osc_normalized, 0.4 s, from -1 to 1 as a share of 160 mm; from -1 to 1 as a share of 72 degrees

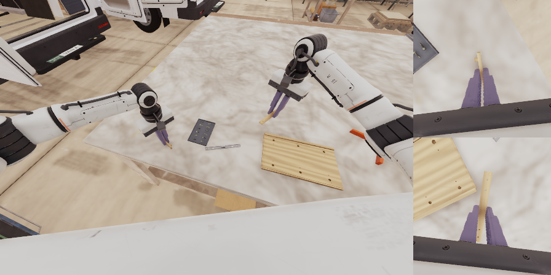R 541 -344 121, 1 -1 -100, 84 54 1, 15. L 507 147 23, 0 0 -100, -60 80 0, 6. Base. Camera 141 -7 557, 56 -6 -82, -11 -99 0

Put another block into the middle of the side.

[-0.464, -0.122, -0.093, 0.004, 0.001, 0.221, 1.00, 0.002, 0.002, 0.217, 0.000, 0.000, 0.000, 1.00, 0.000, 0.000, 0.000]
